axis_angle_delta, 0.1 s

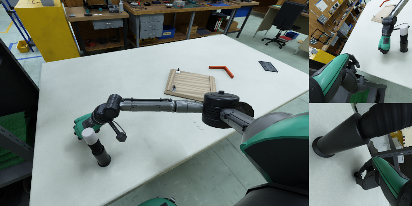R 494 48 18, 44 7 -90, -16 99 0, 2, tips 15 35 124, 16 59 125, 7 45 63, -10 42 56, -22 42 51. L 471 270 264, 1 0 -100, -71 71 -1, 17, tips 17 -24 106, 17 -70 108, 7 -44 74, -10 -40 66, -21 -40 59. Base. Head -27 40. Camera 134 -39 525, 59 -35 -73, -45 -89 6

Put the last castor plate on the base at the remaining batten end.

right position: 0.1 -0.5 0.7; rotation: 0.00 0.86 -0.51 7.8; gripper: 0.0; thumb: 0.1 0.8 -0.2; index: 0.1 -0.7 -0.2; middle: 0.0 0.0 0.0; ring: 0.0 0.0 0.0; little: 0.0 0.0 0.0
left position: 0.0 0.0 0.0; gripper: 1.7; thumb: 0.0 0.0 0.0; index: -0.1 0.0 0.0; middle: 0.0 0.0 -0.1; ring: 0.0 0.0 0.0; little: 0.0 0.0 0.0
head: 0.1 0.0
